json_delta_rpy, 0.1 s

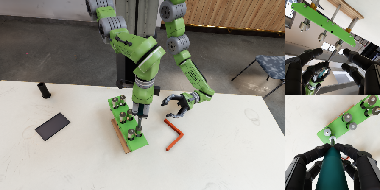R 584 48 1065, 1 -1 -100, -99 10 -1, 7, tips 19 -11 146, 18 12 145, -18 12 145, -18 -12 145. L 458 186 916, 50 -87 0, 75 43 -50, 42, tips 18 29 147, 18 -29 147, -18 -29 146, -18 29 147. Base. Camera 970 25 1591, -66 4 -75, -2 100 7

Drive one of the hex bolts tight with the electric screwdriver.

{"right": {"grip": 0.00}}
